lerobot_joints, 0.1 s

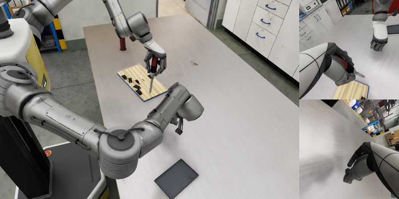R joints 62 64 -66 96 124 -63 -103, 619 -229 43, 29 24 -93, -61 79 1, 0, tips 18 40 122, 19 62 123, 7 49 78, -11 43 71. L joints 110 46 -109 115 75 -34 75, 606 -29 186, -20 -10 -98, -85 52 11, 19, tips 15 -30 134, 26 -65 134, 7 -66 135, -11 -47 60. Torso joints 625. Base. Camera 327 -848 794, 22 70 -67, 95 -30 0
{"right_j1.pos": 62.3, "right_j2.pos": 64.0, "right_j3.pos": -65.9, "right_j4.pos": 95.9, "right_j5.pos": 124.0, "right_j6.pos": -62.9, "right_j7.pos": -103.4, "right_grip.pos": 0, "right_thumb_x.pos": 17.9, "right_thumb_y.pos": 39.7, "right_thumb_z.pos": 122.0, "right_index_x.pos": 19.1, "right_index_y.pos": 62.4, "right_index_z.pos": 123.5, "right_middle_x.pos": 6.7, "right_middle_y.pos": 48.8, "right_middle_z.pos": 77.8, "right_ring_x.pos": -10.5, "right_ring_y.pos": 43.2, "right_ring_z.pos": 71.1, "left_j1.pos": 110.3, "left_j2.pos": 45.9, "left_j3.pos": -108.5, "left_j4.pos": 114.9, "left_j5.pos": 75.4, "left_j6.pos": -34.2, "left_j7.pos": 74.9, "left_grip.pos": 19, "left_thumb_x.pos": 15.2, "left_thumb_y.pos": -30.1, "left_thumb_z.pos": 133.8, "left_index_x.pos": 26.2, "left_index_y.pos": -65.4, "left_index_z.pos": 134.4, "left_middle_x.pos": 6.7, "left_middle_y.pos": -66.0, "left_middle_z.pos": 134.6, "left_ring_x.pos": -11.0, "left_ring_y.pos": -46.9, "left_ring_z.pos": 60.2, "t1.pos": 625.4, "forward.pos": 0.0, "left.pos": 0.0, "turn_left.pos": 0.0}

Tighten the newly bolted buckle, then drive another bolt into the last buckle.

{"right_j1.pos": 66.4, "right_j2.pos": 63.7, "right_j3.pos": -69.7, "right_j4.pos": 94.4, "right_j5.pos": 123.3, "right_j6.pos": -64.2, "right_j7.pos": -88.7, "right_grip.pos": 0, "right_thumb_x.pos": 18.0, "right_thumb_y.pos": 39.3, "right_thumb_z.pos": 122.0, "right_index_x.pos": 19.0, "right_index_y.pos": 62.7, "right_index_z.pos": 123.5, "right_middle_x.pos": 6.7, "right_middle_y.pos": 47.8, "right_middle_z.pos": 78.8, "right_ring_x.pos": -10.5, "right_ring_y.pos": 43.0, "right_ring_z.pos": 71.3, "left_j1.pos": 109.9, "left_j2.pos": 51.1, "left_j3.pos": -110.6, "left_j4.pos": 125.0, "left_j5.pos": 60.4, "left_j6.pos": -38.3, "left_j7.pos": 78.1, "left_grip.pos": 4, "left_thumb_x.pos": 6.2, "left_thumb_y.pos": -61.1, "left_thumb_z.pos": 121.8, "left_index_x.pos": 23.1, "left_index_y.pos": -50.5, "left_index_z.pos": 128.4, "left_middle_x.pos": 6.2, "left_middle_y.pos": -53.2, "left_middle_z.pos": 128.8, "left_ring_x.pos": -11.0, "left_ring_y.pos": -47.0, "left_ring_z.pos": 60.2, "t1.pos": 624.9, "forward.pos": 0.0, "left.pos": 0.0, "turn_left.pos": 0.0}
